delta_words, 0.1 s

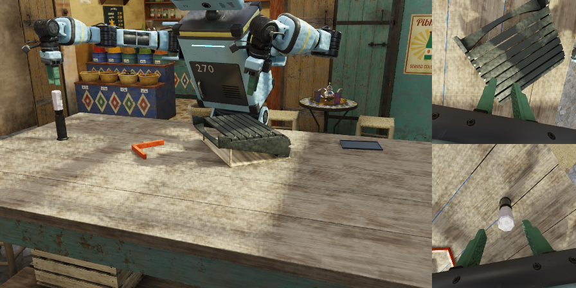R -658 253 1573, 0 100 -1, -64 0 77, 62. L 119 243 1305, -13 95 27, 40 -20 89, 26. Base. Camera 498, 0 32 95, 100 1 0

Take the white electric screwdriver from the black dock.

R left 1 down 4 near 1 tipaway 0 L right 1 down 1 away 1 tipnear 2 ccw 9 tipright 2 B500500500
